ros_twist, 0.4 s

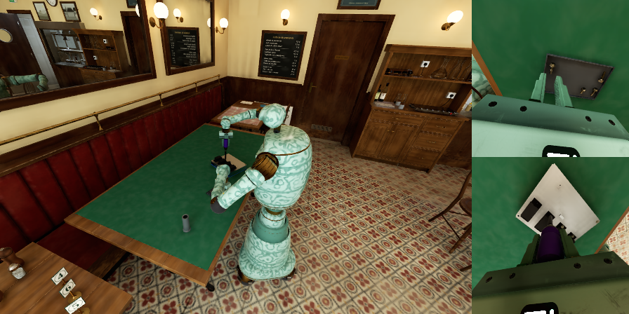R 523 -313 212, -1 0 -100, -87 -50 0, 37. L 357 94 43, 0 0 -100, 94 -34 0, 18. Base. Camera -81 1052 996, 30 -80 -52, -93 -37 4

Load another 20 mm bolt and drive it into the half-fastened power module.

right_twist: {linear: {x: 0.000, y: 0.000, z: -0.019}, angular: {x: 0.00, y: 0.00, z: 0.00}}
right_gripper: {position: 0.027}
left_twist: {linear: {x: 0.004, y: 0.008, z: -0.014}, angular: {x: 0.00, y: 0.01, z: 0.00}}
left_gripper: {position: 0.013}
cmd_vel: {linear: {x: 0.000, y: 0.000}, angular: {z: 0.000}}
